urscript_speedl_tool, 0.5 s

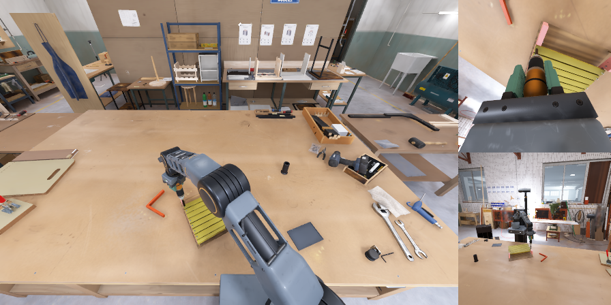R -248 618 498, -14 99 9, 51 0 86, 35. Base. Camera 1620, 0 65 76, 100 0 0

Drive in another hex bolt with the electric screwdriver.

speedl(in_tool([0.000, 0.000, -0.001, 0.00, 0.00, 0.00]), a=5)
rq_move(189)
set_base([0.000, 0.000, 0.000])
